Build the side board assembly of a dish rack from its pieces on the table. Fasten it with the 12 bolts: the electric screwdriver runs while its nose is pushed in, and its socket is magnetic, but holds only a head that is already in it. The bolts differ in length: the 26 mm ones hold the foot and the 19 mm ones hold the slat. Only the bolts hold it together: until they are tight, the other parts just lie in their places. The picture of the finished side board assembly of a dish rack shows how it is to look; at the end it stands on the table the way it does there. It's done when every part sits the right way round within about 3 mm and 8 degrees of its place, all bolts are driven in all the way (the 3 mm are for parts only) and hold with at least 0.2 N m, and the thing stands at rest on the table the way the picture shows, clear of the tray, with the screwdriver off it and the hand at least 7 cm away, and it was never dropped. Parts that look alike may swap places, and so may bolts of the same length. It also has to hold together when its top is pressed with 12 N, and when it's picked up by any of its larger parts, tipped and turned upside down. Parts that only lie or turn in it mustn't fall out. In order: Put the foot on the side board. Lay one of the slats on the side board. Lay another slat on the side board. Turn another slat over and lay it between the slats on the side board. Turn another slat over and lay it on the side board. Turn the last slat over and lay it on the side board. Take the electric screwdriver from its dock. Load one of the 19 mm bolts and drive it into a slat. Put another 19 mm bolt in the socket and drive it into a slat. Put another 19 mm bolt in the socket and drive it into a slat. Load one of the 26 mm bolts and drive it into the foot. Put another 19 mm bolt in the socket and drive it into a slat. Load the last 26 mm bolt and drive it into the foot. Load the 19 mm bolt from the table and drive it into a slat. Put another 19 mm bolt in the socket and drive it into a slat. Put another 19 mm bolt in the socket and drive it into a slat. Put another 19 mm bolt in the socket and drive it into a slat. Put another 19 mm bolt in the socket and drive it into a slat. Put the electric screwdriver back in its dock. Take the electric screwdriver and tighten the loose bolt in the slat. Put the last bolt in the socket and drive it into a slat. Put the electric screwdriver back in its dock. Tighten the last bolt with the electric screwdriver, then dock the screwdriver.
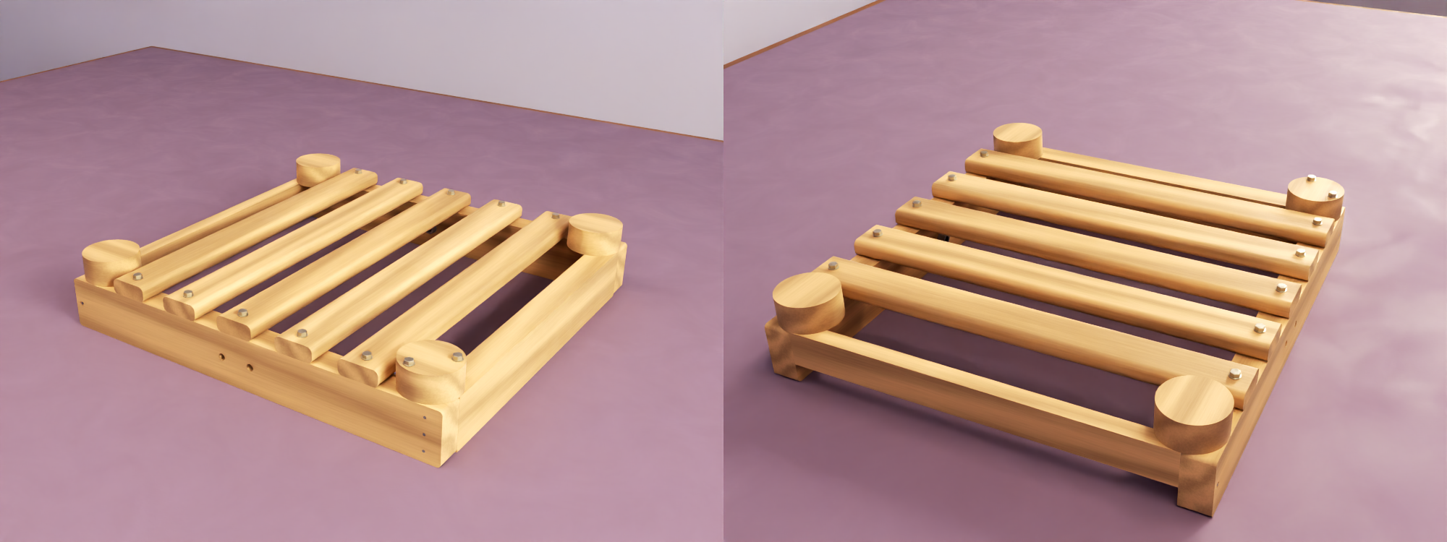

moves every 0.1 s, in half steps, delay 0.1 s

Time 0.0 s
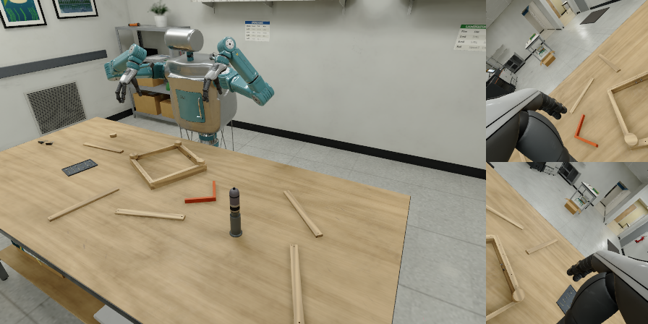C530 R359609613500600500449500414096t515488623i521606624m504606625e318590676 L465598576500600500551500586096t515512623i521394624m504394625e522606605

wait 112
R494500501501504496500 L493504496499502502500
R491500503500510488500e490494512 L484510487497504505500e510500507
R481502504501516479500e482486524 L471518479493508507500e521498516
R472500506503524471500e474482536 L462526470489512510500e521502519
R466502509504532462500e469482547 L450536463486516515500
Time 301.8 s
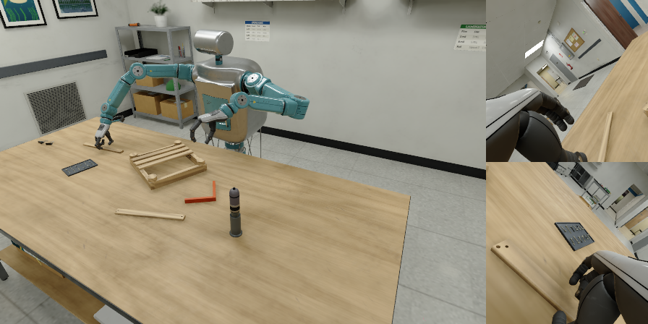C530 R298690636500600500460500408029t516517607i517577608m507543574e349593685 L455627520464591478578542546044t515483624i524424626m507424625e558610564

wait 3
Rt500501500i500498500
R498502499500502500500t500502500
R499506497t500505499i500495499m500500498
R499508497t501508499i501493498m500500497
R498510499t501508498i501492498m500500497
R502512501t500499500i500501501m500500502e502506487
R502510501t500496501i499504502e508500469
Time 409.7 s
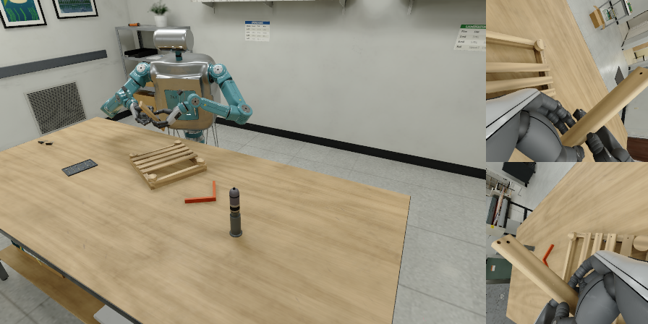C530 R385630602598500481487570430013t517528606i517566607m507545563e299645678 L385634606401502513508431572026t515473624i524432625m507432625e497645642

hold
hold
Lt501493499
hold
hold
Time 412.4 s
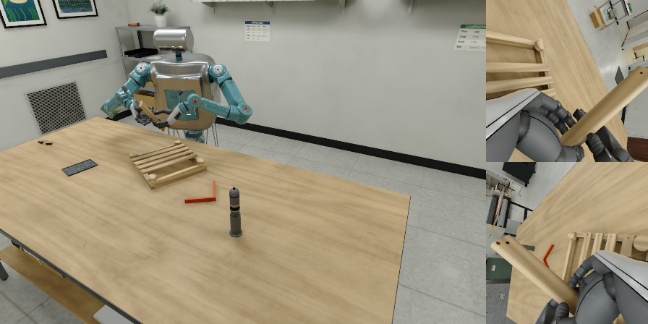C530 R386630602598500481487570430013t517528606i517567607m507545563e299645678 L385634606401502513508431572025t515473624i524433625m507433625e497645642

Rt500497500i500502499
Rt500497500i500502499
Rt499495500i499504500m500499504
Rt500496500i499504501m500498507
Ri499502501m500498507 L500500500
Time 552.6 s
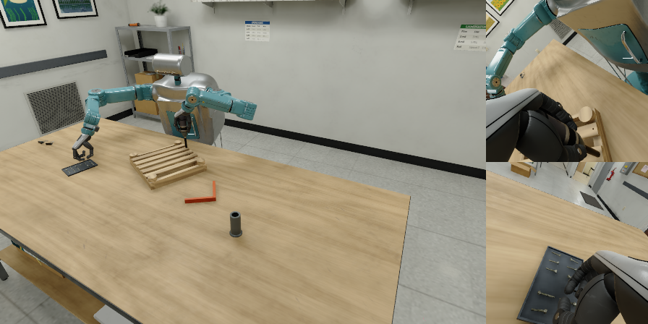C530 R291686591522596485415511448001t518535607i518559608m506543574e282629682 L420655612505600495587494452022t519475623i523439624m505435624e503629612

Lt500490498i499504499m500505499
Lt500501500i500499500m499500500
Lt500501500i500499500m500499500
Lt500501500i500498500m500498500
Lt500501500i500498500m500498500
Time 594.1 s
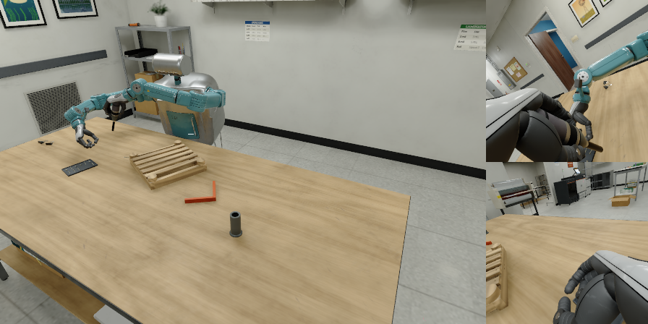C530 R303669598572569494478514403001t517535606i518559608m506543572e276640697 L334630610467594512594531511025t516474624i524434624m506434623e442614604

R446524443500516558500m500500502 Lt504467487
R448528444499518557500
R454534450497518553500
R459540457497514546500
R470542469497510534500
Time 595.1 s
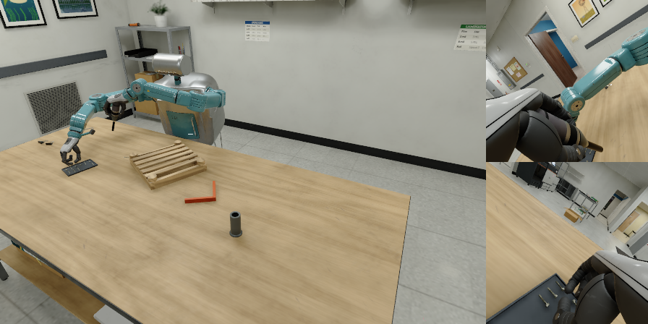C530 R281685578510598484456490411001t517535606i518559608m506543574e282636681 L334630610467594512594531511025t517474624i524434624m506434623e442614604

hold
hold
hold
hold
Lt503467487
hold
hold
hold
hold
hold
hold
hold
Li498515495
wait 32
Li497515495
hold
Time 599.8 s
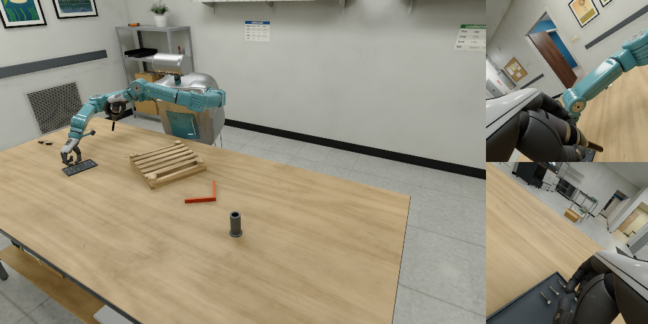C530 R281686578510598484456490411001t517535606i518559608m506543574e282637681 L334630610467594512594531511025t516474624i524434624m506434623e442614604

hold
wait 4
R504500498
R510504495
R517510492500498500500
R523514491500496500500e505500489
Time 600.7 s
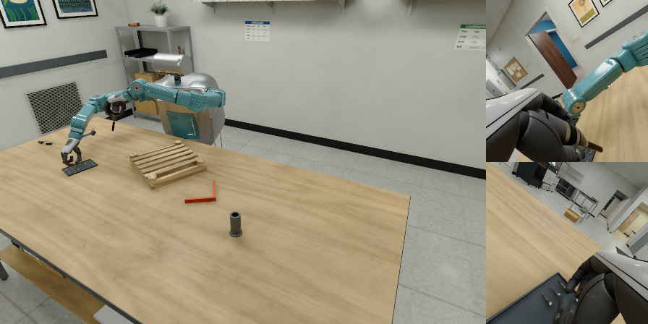C530 R282686578510598484456490411001t517535606i518559608m506543574e283637680 L334630610467594512594531511025t516474624i523434624m506434623e442614604

R522516493
R515518495500498500500
R507518500500498500500
R502516501
R500512500
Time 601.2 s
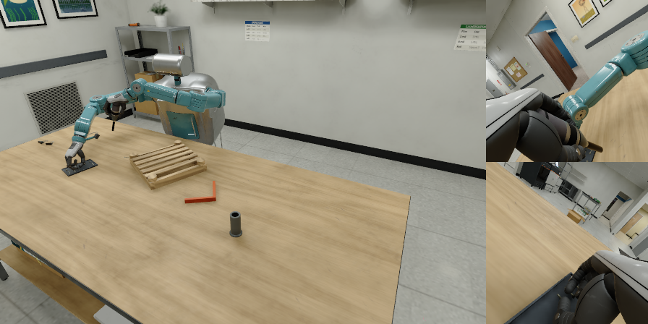C530 R287691576510598484458490410001t517535606i518559608m506543574e284638678 L334630610467594512594531511025t516474624i523434624m506434623e442614604

R500510500
R500508500
hold
hold
hold
hold
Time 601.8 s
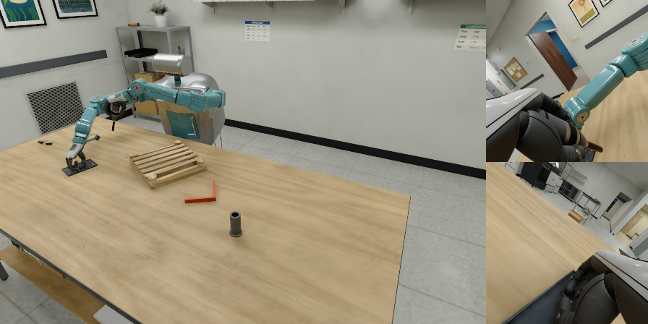C530 R287693576510598484459490410001t518536606i518559608m506543574e284639678 L334630610467594512594531511025t516474624i523434624m506434623e442614604

hold
hold
hold
hold
Rt501499501
hold
Rt501499502
Lt502467487
hold
hold
Rt500498501 Lt503467487
hold
hold
hold
hold
Rt500498502
hold
hold
hold
hold
hold
hold
hold
Rt500498501
hold
hold
Rt500499501
hold
hold
Rt500499500
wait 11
R500502500
Rt500503501i501495500
hold
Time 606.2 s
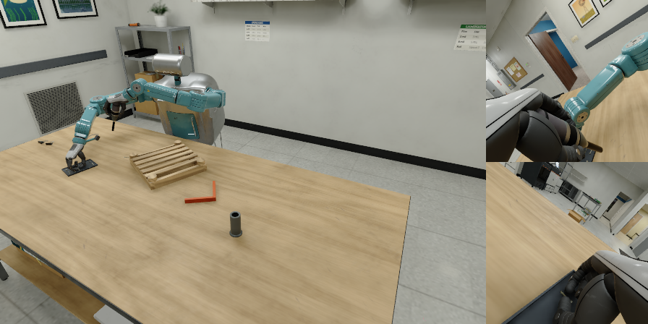C530 R287693576510598484459490410001t518535605i518559608m506543574e284639678 L334630610467594512594531511025t516474624i523434624m506434623e442614604

Rt500503501i500495500
Rt500502501i500495500
hold
Rt500503501
Rt500499500
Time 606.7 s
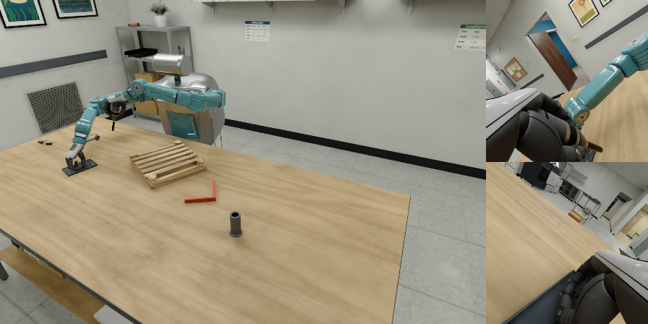C530 R287693576510598484459490410000t518539606i519552608m506543574e284639678 L334630610467594512594531511025t516474624i523434624m506434623e442614604

Rt500501498i500497498m500500499
Rt500502498m500500497
Ri501496498
Rt501504499i501496498m500500497
Rt501504498m500500497
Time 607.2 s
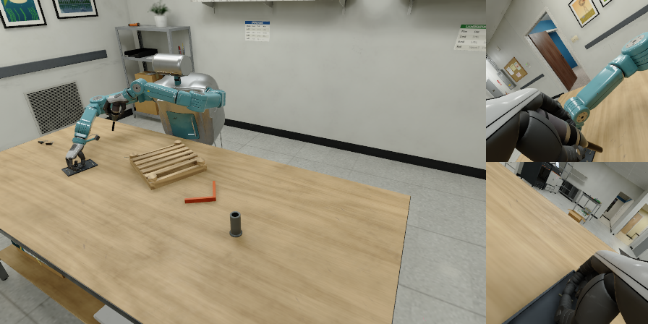C530 R287693576510598484459490410000t518539606i519552608m506543572e284639678 L334630610467594512594531511025t516474624i523434624m506434623e442614604

Rm500500497
R500504500m500500497
R500506500m500500497
Rt500504498m500500497
R500502500m500500497
R500496500m500500497
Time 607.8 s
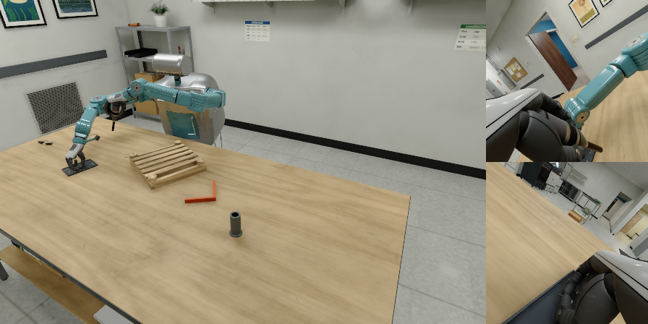C530 R287693576510598484458490410000t518539606i520552608m507544566e284639678 L334630610467594512594531511025t516474624i523434624m506434623e442614604

R500490500m500501498
R500482500
R501478498m500501499
R501476498
R500482500
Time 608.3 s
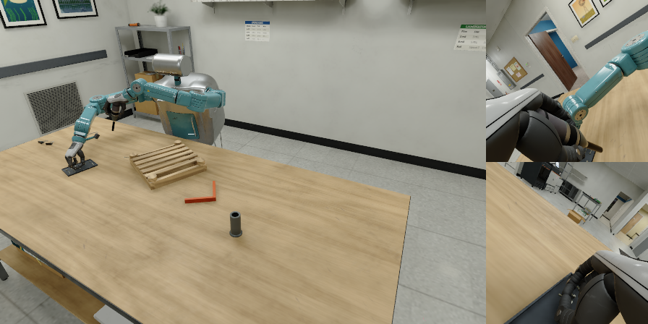C530 R287690576510598484459490410000t518539606i520552608m507545563e284638678 L334630610467594512594531511025t516474624i523434624m506434623e442614604

hold
hold
Rt501504498
hold
R500500500
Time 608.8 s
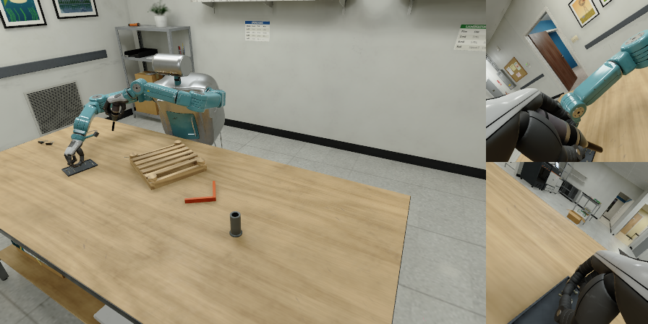C530 R287688576510598484459490410000t518539606i520552608m507545563e284637678 L334630610467594512594531511025t516474624i523434624m506434623e442614604

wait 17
R500498500 L503494499
R500496500 L504486498
R500494500 L509476497
R500494500 L518466495
R499494502 L530458491499498497500
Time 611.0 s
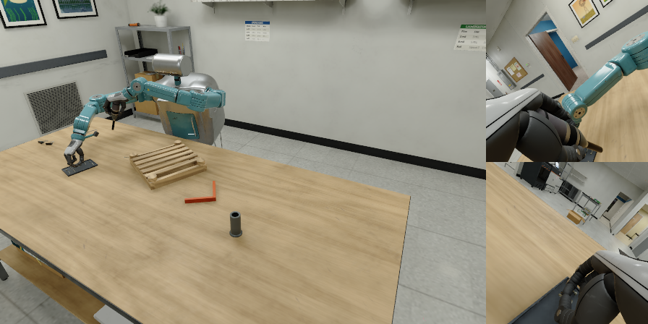C530 R287687576510598484459490410000t518539606i520551608m507545563e284637678 L335628610467594512594531511025t516474624i523434624m506434623e442613604

R499494502 L542452487501496496500i499514495
R502494501 L554450483500492493500e537464505
R502492501 L567452482499490490500
R502492501 L580460480497488486500
R502498501 L587476476499488483500
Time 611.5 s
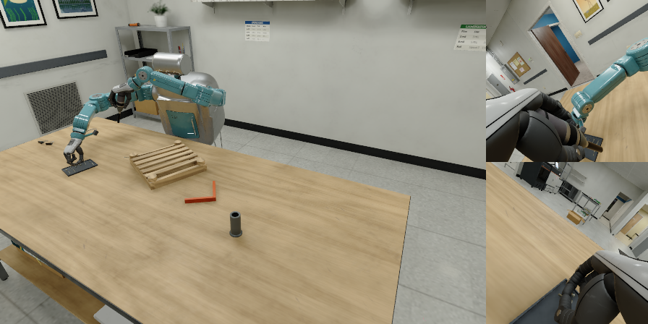C530 R286685576510598484458489410000t518539606i520551608m507545563e284635679 L348616606471595510595527516025t516474624i524434624m506434623e451606605

R500496500 L591486474498486482500
R499492502 L595494476497484483500e567482508
R499494502 L596498477497484483500
R500496500 L599500474498484482500
R500494500 L593502475495486482500
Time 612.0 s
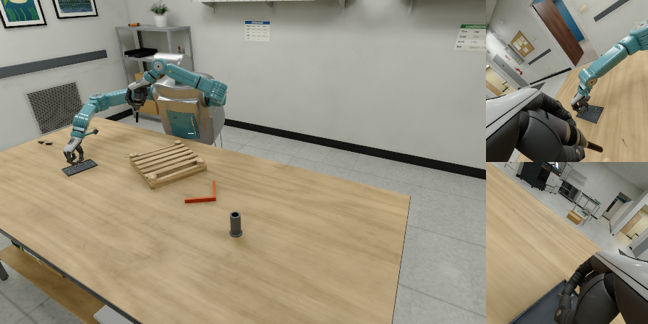C530 R287684577510598484459490410000t518539606i520551608m507545563e284636679 L372614599484599505595514529025t516474624i524434624m506434623e468602606

L586508478495488485500t504467487e556496513
L573510481497488486500
L559510483496490488500
L542506487497492491500t503467487
L530504491499494494500
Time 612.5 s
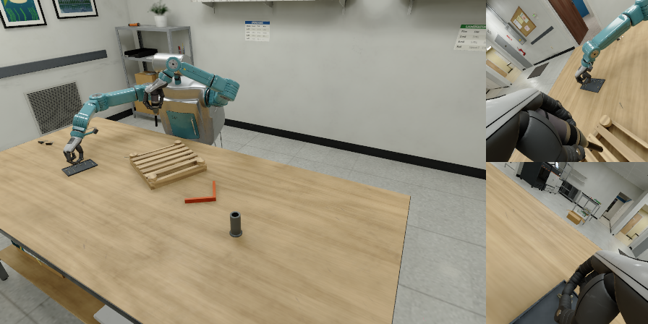C530 R287684576510598484459490410000t518539606i520551608m507545563e283635679 L394616593497600500592503539025t516474624i524434624m506434623e482602609

L517502497
Rt502505498 L507500500499500497500
hold
hold
hold
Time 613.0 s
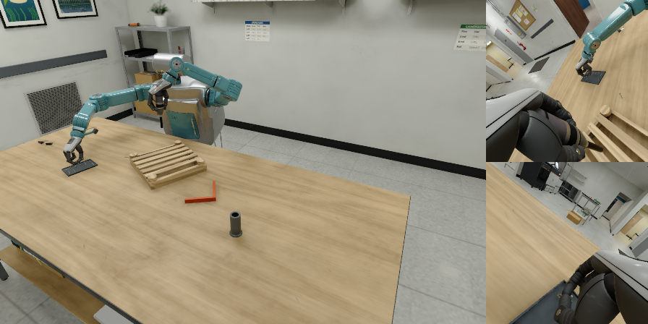C530 R287684576510598484458490410000t518539606i520552608m507545563e283635679 L399617592500600500591500541025t516474624i524434624m506434623e484602610

hold
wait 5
Rt500504497
hold
hold
hold
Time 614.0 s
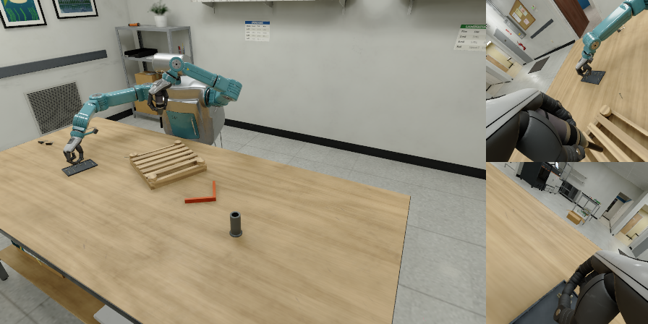C530 R287684576510598484459490410000t519539606i520551608m507545563e283635679 L398617592500600500591500541025t516474624i524434624m506434623e484602610

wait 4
R502498501500498500500
R502496504497496501500
R506494506496492502500
R510494511496488502500
R512492515495484504500 Li497515495
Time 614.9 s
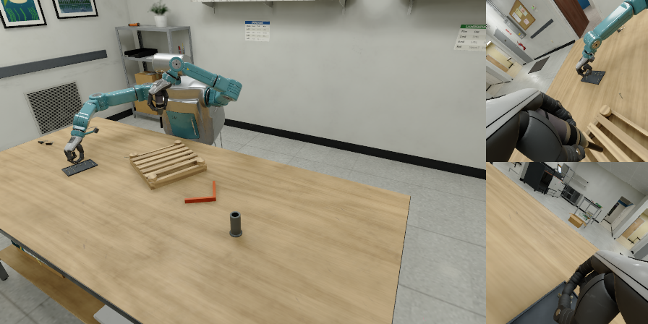C530 R287683577510598483463488408000t519539606i520551608m507545563e283635680 L398617592500600500591500541025t516474624i524434624m506434623e484602610

R512490518494480506500
R515488522493476507500
R517486528492470509500
R520484532491466511500
R523484534490462512500
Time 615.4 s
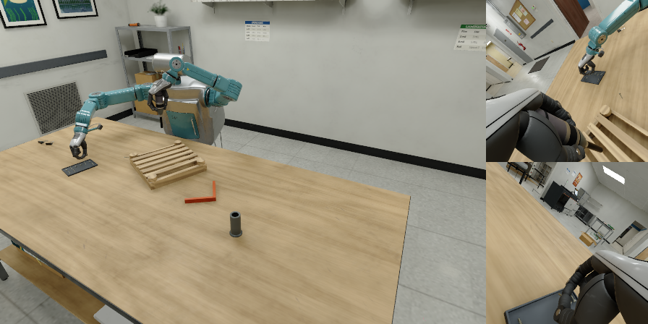C530 R291680583507597478485480403000t519539606i520551608m507545563e279635688 L398617592500600500591500541025t516474624i523434624m506434623e484602610

R528482537490458512500t500505497e484490542
R532480542488454514500
R533478548488450518500 L500496500
R537478553487446520500
R540480555486444522500
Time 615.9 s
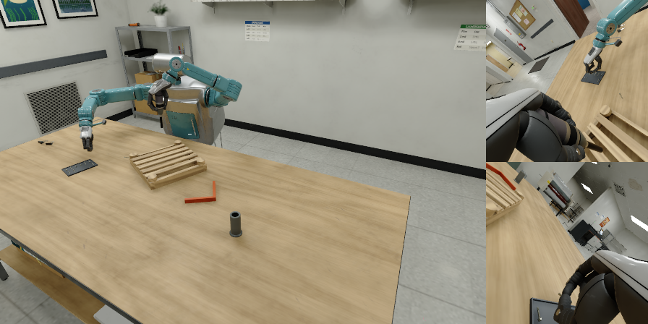C530 R299674594503595470528470409000t519539606i520551608m507545563e275634699 L398617592500600500591500541025t516474624i523434624m506434623e484602609

R540482555487444523500
R540482555488442526500
R540482555488442526500
R540482555488444526500
R542486556489444528500
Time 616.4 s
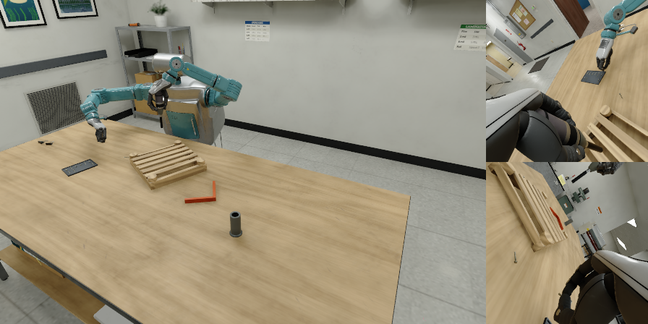C530 R310669608500591459575473440000t518539606i520551608m507545563e273635709 L398617592500600500591500541025t516474624i523434624m506434623e484602609

R540488555489446531500
R537490553490448529500e498488511
R533492548491452528500 L499498502e501496503
R533492545492458526500 L492498502503498502500
R531492544494462524500 L482498505506498502500
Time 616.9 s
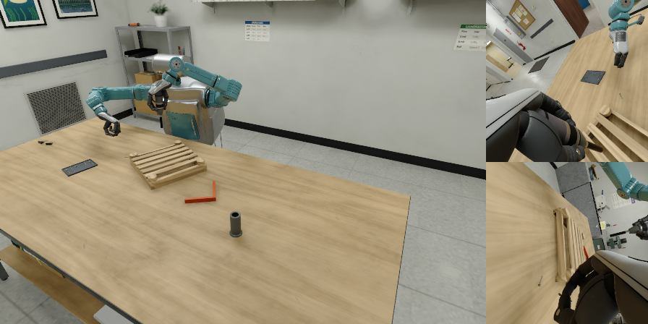C530 R319666621497586449598493483000t518539606i520551608m507545563e273633713 L398617592500600500591500541025t516474624i523434624m506434623e484602610

R527494539493466522500 L468502508511496502500
R523496534494468520500 L453506510516496505500
R520496528496474517500 L439508513522494507500
R519496522497478515500 L427512517528492509500
R516498520497482512500 L414514518532492509500e437504487
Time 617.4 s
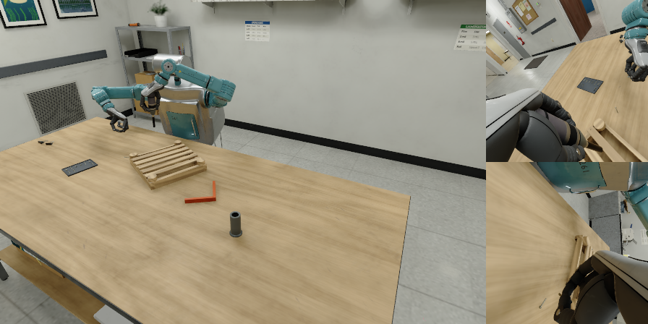C530 R326665630497582443599512511000t518539606i520551608m507545563e273632714 L386618595495599514589498545025t516474624i523434624m506434623e476602607

R512500518498486511500 L404520519534490510500
R508500513498490506500 L401524519535490509500
R507502507499492504500 L401532519537490510500
L403536517537490510500e428528493
L410538520535490509500
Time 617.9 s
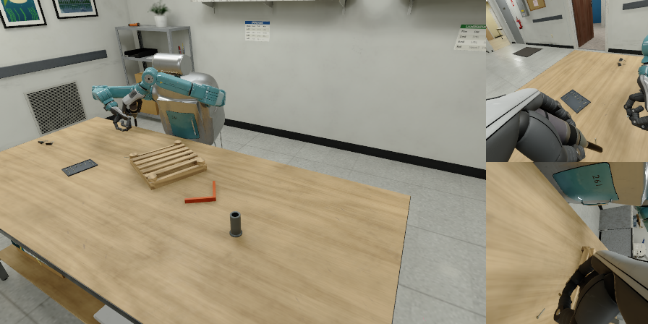C530 R329665634497581441596519521000t518539606i520551608m507545563e273630714 L360625601485588545586489550025t516474624i523434624m506434623e457606604

L421540522530492505500
L433538526526494505500
L446536524520494506500
L456532519517496504500
L470526516511498502500
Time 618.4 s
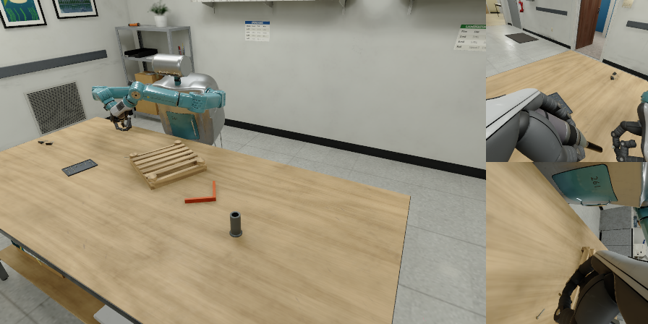C530 R329664634497581441596519521000t518539606i520551608m507545563e273631714 L342635608478574564583480552025t516474624i523434624m506434623e442615604

L483518515
L495512511
L498506506
L499502502
hold
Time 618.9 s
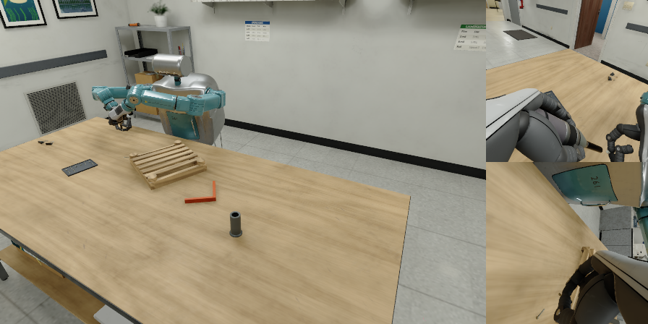C530 R329664634497581441596519521000t518539606i520551608m507545563e273631713 L338639611477571566583479551025t516474624i523434624m506434623e439619604

hold
hold
hold
Li499514495
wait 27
Ri500497499
hold
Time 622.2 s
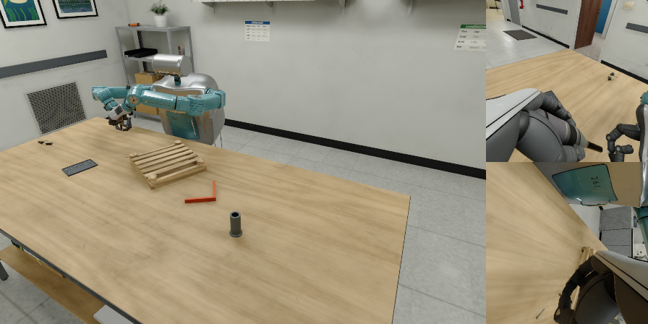C530 R329664634497581441596519521000t518539606i520551608m507545563e273631714 L338639611477571566583479551025t516474624i524434624m506434623e439619604

hold
hold
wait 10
L499500504
L499504509
L497508512
